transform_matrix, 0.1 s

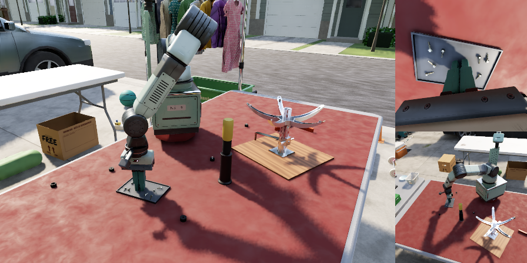R -165 -438 15, 0 0 -100, -98 22 0, 6. Camera -134 -1239 548, 18 90 -40, 98 -19 1
matrix: -0.219 -0.976 0.000 -0.165 -0.976 0.219 0.001 -0.438 -0.001 0.000 -1.000 0.015; gripper: 0.006

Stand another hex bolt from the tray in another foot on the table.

matrix: -0.215 -0.977 0.004 -0.166 -0.977 0.215 0.000 -0.438 -0.001 -0.004 -1.000 0.025; gripper: 0.000
